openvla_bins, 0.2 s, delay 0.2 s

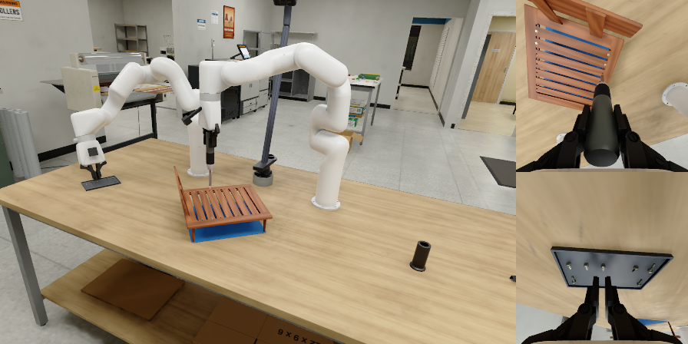R -738 10 1434, 21 97 12, 71 -24 66, 8. L -182 -123 1193, -6 92 38, -58 -34 74, 32. Camera 646, 5 -92 -38

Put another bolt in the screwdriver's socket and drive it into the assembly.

128 132 130 128 128 128 26 127 131 129 128 128 128 0
